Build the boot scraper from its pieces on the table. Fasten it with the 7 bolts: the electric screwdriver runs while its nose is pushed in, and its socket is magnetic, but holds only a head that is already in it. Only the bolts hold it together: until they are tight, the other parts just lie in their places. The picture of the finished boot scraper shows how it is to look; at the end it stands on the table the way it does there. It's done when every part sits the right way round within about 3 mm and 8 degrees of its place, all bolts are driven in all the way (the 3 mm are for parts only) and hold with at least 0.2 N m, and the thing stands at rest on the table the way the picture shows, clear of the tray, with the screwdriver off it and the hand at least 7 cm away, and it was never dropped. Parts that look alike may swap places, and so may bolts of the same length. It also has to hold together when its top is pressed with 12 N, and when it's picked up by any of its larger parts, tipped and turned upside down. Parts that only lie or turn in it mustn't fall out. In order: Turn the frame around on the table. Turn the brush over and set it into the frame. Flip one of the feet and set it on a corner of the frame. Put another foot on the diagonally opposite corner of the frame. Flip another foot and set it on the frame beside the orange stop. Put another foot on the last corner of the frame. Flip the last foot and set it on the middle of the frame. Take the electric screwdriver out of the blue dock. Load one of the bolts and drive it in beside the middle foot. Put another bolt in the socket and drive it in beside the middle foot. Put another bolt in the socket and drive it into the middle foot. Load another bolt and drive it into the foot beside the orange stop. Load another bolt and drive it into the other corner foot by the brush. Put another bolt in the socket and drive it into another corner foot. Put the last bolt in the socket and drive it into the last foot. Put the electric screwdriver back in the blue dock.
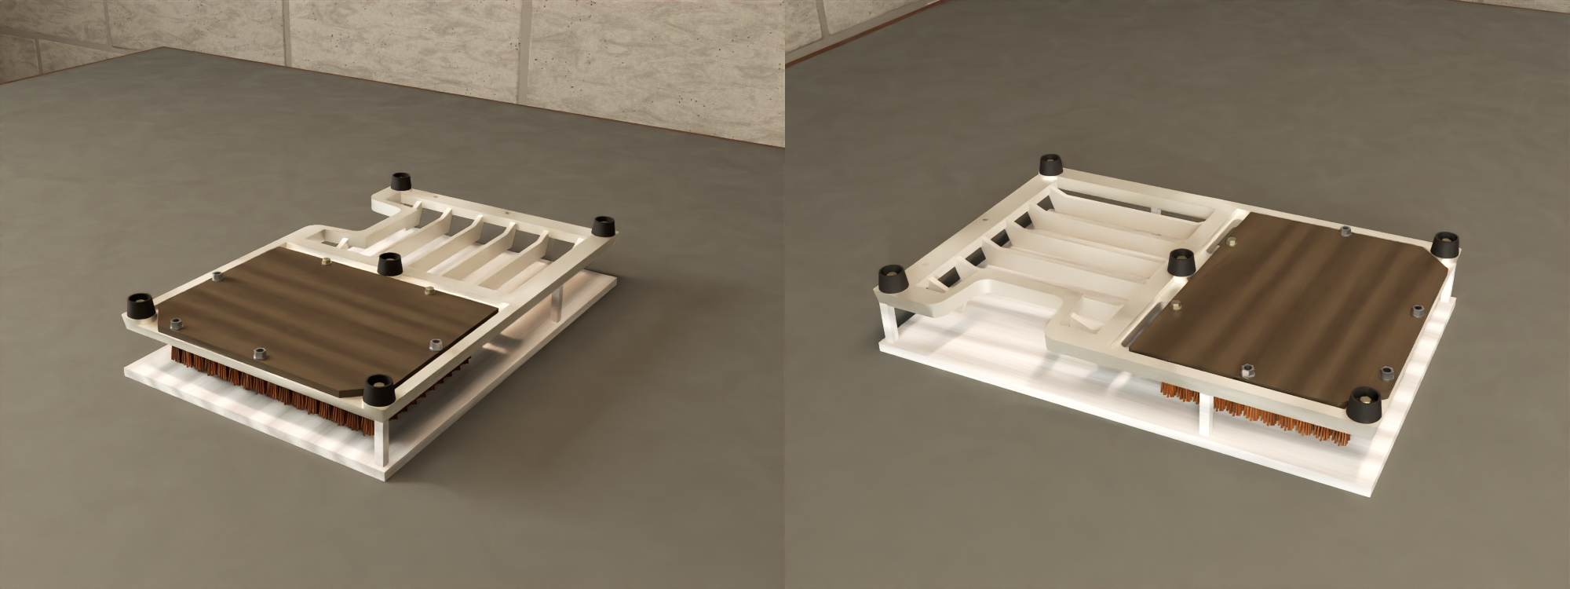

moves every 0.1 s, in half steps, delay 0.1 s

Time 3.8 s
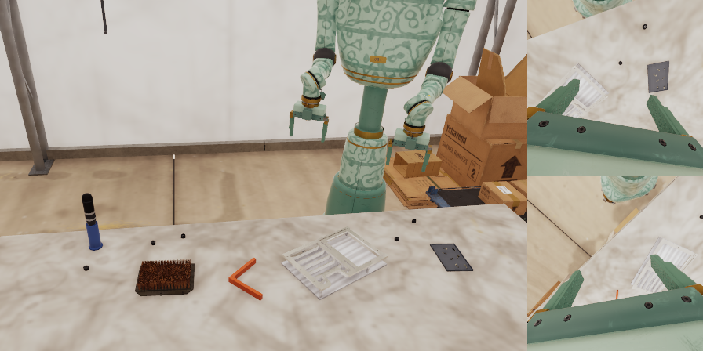C530 R550673618500600500594500465110e569616688 L633682585500600500594500466110e670616647

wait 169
B500498501
B501494504
B502488507
B503482510
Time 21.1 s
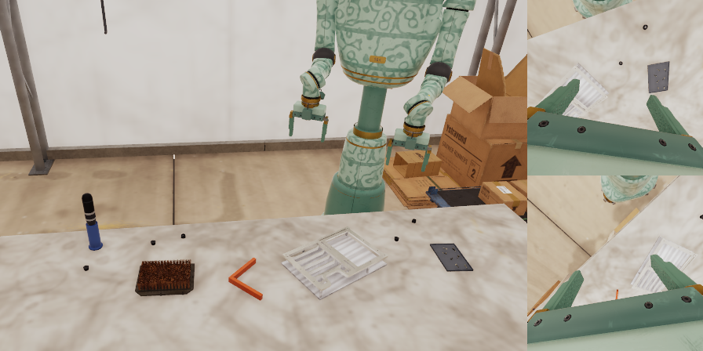C530 R548673618500600500594500466110e566616688 L632682586500600500594500467110e667616648

B505477513
R496500501 B506472517
B506467520
B507462522
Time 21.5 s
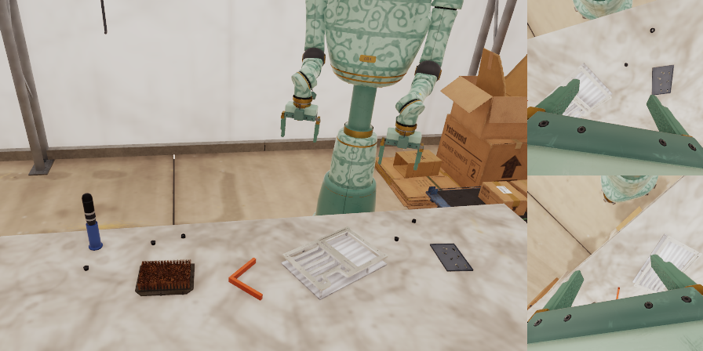C530 R539673616500600500596500471110e554616687 L625682588500600500596500472110e657616652

B509458524
B510454527
B510451529
B511448530
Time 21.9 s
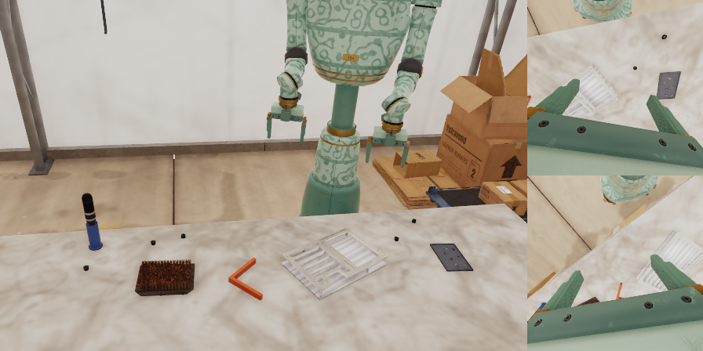C530 R525673612500600500598500479110e534616684 L613682591500600500598500480110e640616657

B511446532
B512444533
B512443533
B512442534
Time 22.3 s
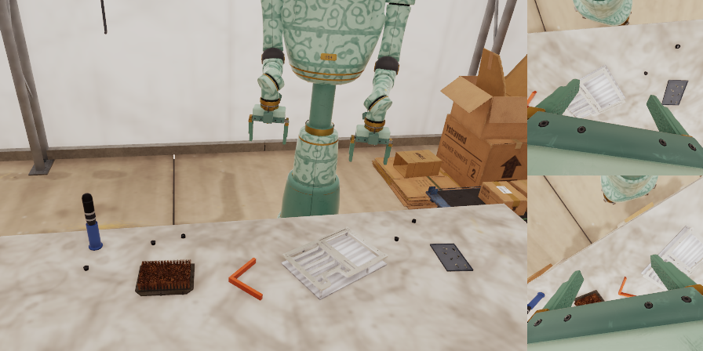C530 R509673606500600500599500489110e510616678 L598682594500600500599500489110e618616662

B512442534
B512443533
B512444533
B511445532
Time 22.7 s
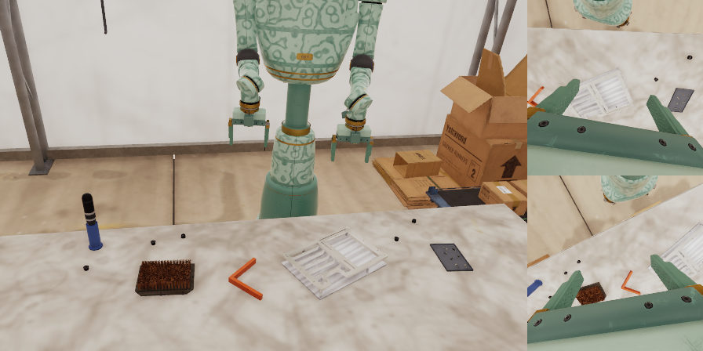C530 R492673597500600500600500499110e486616669 L582682594500600500600500500110e596616664

B511448530
B510451529
B509454527
B509458525
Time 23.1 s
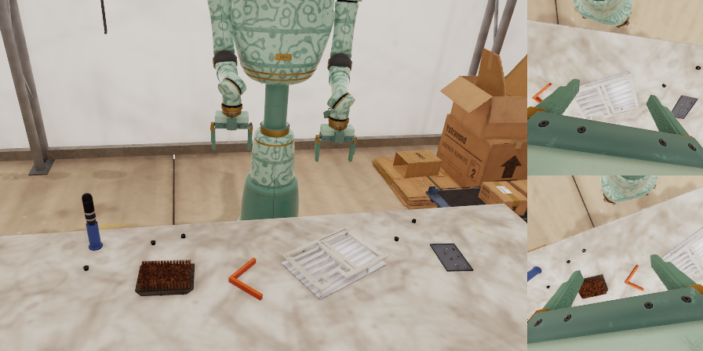C530 R478673588500600500600500508110e467616660 L568682594501600500600499509110e576616665

B508462522
B506466519
B505471517
L502498502 B505477514
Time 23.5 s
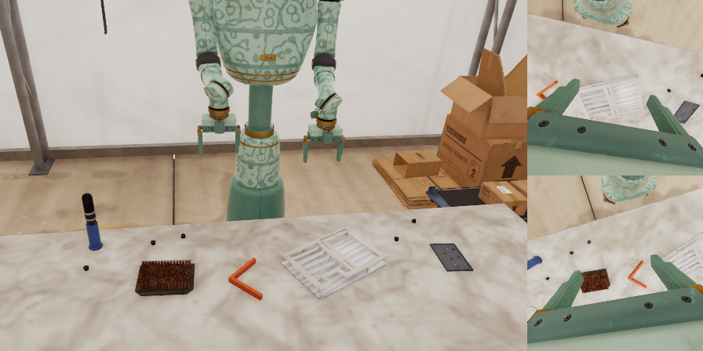C530 R469673582500600500599500514110e453616652 L559682592501600500599499515110e562616664

B504482510
B502488507
B501494504
hold
